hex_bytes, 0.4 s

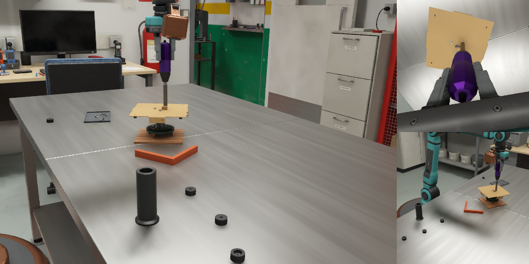R -102 134 1251, 0 100 0, 91 -1 41, 34. Base. Camera 398, 1 29 96, 100 -2 0

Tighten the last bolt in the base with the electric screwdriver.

801801805800800800C91800800800
